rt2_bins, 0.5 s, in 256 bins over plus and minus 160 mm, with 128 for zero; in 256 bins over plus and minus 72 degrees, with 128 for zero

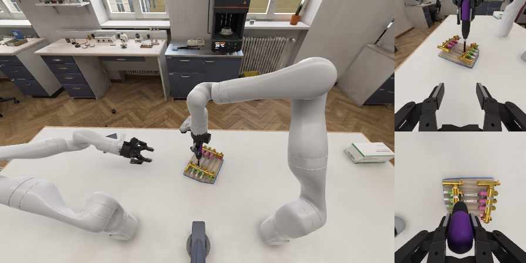R 378 7 205, 0 0 -100, 91 -42 0, 35. L 376 275 141, 8 -87 -49, -100 -9 0, 60. Camera -81 2 826, 68 2 -73, 3 -100 0

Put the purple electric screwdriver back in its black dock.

0 131 111 159 128 128 119 255 128 128 128 128 128 128 76
